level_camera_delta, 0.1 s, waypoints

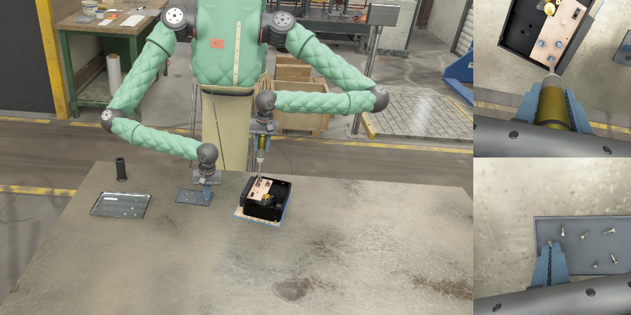R -69 1025 1392, 0 100 0, -100 0 -8, 2. L 147 825 1472, 0 100 0, -100 0 5, 34. Base. Camera 1041, 3 51 86, 100 -5 0

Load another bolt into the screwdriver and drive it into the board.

R500492499499497496498 L501499500501499499467 B500500500
